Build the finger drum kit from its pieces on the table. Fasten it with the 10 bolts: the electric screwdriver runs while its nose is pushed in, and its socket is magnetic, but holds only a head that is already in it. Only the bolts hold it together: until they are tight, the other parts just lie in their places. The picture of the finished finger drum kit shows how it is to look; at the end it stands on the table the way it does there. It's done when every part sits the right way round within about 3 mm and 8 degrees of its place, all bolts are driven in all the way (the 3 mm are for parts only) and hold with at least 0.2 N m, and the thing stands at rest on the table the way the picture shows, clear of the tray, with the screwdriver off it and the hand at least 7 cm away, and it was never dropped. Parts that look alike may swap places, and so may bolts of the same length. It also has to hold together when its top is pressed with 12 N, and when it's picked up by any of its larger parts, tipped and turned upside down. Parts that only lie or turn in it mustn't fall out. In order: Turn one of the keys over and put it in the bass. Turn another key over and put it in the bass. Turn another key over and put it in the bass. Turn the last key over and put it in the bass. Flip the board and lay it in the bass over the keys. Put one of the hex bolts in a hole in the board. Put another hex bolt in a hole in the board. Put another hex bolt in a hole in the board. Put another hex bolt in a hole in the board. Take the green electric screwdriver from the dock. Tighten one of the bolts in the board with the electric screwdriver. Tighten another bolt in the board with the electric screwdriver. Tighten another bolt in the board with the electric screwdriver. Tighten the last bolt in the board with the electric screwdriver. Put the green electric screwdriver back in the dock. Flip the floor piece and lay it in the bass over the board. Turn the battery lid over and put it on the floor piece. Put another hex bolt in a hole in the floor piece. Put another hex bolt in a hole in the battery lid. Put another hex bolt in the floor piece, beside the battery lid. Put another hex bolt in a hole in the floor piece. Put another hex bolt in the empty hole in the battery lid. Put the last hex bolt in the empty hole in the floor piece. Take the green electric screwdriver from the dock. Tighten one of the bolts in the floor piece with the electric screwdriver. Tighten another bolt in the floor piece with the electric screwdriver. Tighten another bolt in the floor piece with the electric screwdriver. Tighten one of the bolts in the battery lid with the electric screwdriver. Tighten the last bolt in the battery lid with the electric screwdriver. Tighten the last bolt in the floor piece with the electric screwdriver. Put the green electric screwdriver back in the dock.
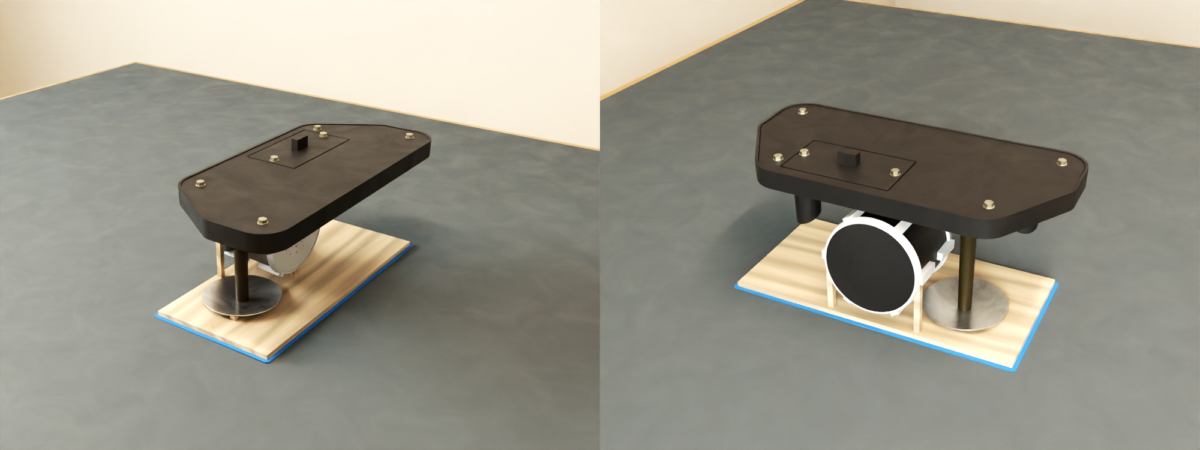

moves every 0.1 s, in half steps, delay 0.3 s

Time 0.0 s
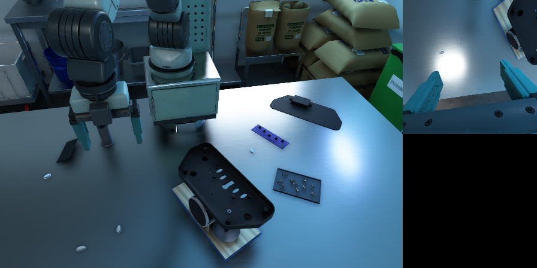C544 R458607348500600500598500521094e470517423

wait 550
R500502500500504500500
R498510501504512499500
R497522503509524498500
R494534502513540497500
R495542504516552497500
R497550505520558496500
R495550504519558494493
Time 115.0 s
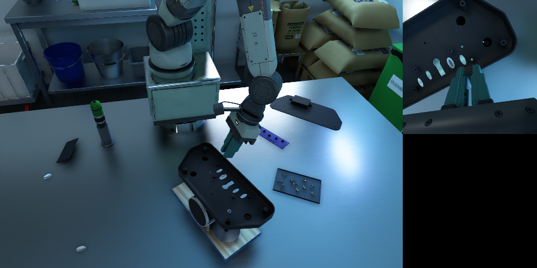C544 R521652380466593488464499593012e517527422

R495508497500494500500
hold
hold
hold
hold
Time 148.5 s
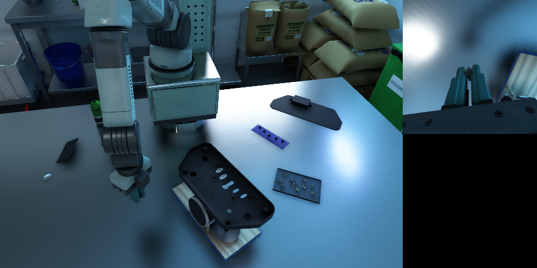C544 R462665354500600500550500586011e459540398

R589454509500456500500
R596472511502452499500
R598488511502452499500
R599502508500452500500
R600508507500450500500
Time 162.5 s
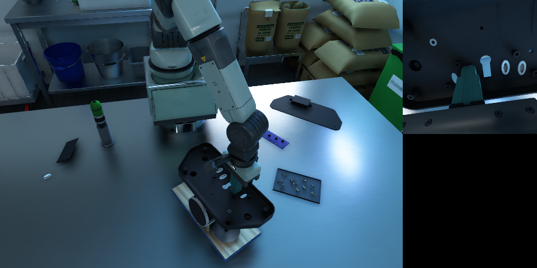C544 R529664359499600500441499581000e490543394

R406454509502552499500
R400468509502556499514
R396472504501558502507
R398474503501556502507
R393476504500556500500
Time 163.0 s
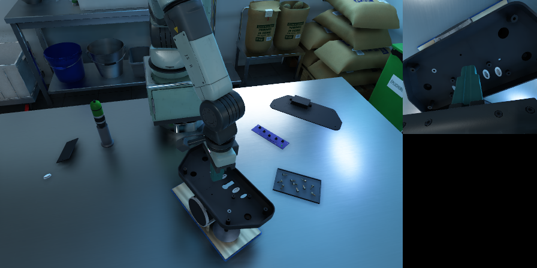C544 R511651361500600500472500596000e481532403

R392478503500556500509
R393480501501554502500
R393482501501554502519
R393484504500556500500
R393488510500556500521
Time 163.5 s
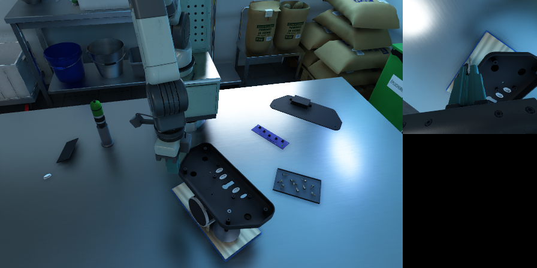C544 R483645362500600500524500597004e469524412

R392494515500554500500
R396500520500552500500
R400504524500552500500
R401506529501552502500
R401510534501554502500
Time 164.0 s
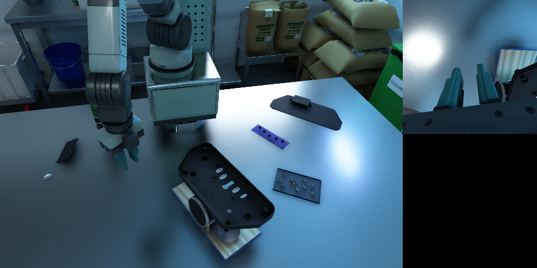C544 R454642364501600500569500572025e460522418

R403518538500556500500
R405528539500556500500
R407536539500554500500
R410542539501552502500
R416550537501550502500
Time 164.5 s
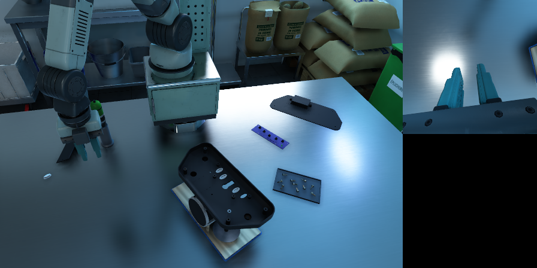C544 R427645373501600500596499529025e450523420

R417558532498550501500
R420564526498548501500
R423568524500544500500
R424572522500542500500
R423572518501542502500
